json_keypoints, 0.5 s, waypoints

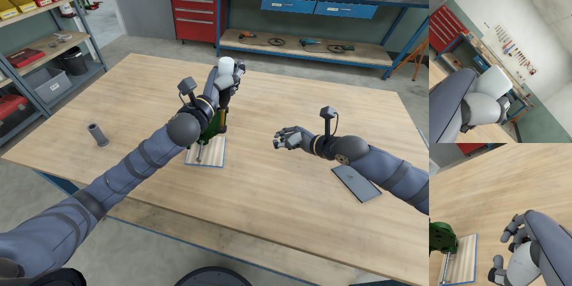R 558 -133 160, 8 85 -52, 92 -26 -28, 11, tips 17 28 106, 18 66 107, 6 44 74, -10 40 66, -21 39 60. L 577 -21 383, 42 -91 7, -89 -42 -16, 0, tips 37 -65 102, 20 -34 73, 6 -33 72, -8 -28 69, -21 -28 68. Base. Head 7 50. Camera 126 9 637, 64 8 -77, 12 -99 0
{"right": {"points": [548.2, -235.1, 222.9, 543.9, -129.2, 164.6, 572.7, -137.5, 155.8], "thumb": [17.5, 28.5, 106.4], "index": [17.9, 66.0, 107.4], "middle": [6.1, 43.5, 74.0], "ring": [-10.1, 40.5, 65.7], "little": [-21.0, 38.8, 59.6]}, "left": {"points": [526.7, 87.8, 374.8, 568.1, -25.1, 381.3, 586.0, -16.6, 384.5], "thumb": [36.7, -65.0, 102.0], "index": [19.5, -34.3, 73.0], "middle": [5.5, -32.8, 72.5], "ring": [-8.4, -28.3, 69.0], "little": [-20.7, -27.7, 67.8]}, "base": [0.0, 0.0, 0.000], "head": [0.123, 0.873]}

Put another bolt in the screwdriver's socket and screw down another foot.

{"right": {"points": [522.6, -276.7, 218.4, 545.1, -179.1, 150.5, 567.5, -197.1, 139.1], "thumb": [17.4, 28.3, 106.4], "index": [17.9, 66.0, 107.3], "middle": [6.1, 43.6, 73.3], "ring": [-10.1, 40.5, 65.1], "little": [-20.8, 38.7, 59.7]}, "left": {"points": [528.1, 87.7, 370.4, 569.7, -25.1, 377.9, 587.5, -16.5, 380.9], "thumb": [34.3, -73.6, 96.1], "index": [21.5, -44.3, 52.9], "middle": [5.4, -44.8, 55.5], "ring": [-10.2, -42.2, 50.6], "little": [-22.8, -40.6, 46.9]}}
